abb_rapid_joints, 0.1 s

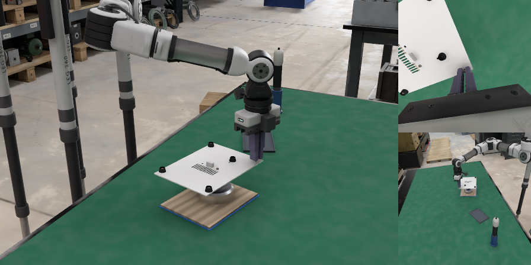R joints 65 94 -103 94 -87 76 -130, 751 -183 118, 1 0 -100, 38 92 0, 6. Torso joints 682. Base. Camera 1153 -1236 670, -43 81 -40, 88 47 -1
MoveAbsJ [65.3,94.3,-103.0,93.5,-86.8,76.4,-130.1], vmax, fine, tool0;
g_MoveTo 5.9;
Set_torso [682.0];
Set_base [0.0,0.0,0.0];

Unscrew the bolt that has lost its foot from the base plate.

MoveAbsJ [65.5,92.6,-102.2,93.0,-88.1,77.3,-152.3], vmax, fine, tool0;
g_MoveTo 0.0;
Set_torso [686.7];
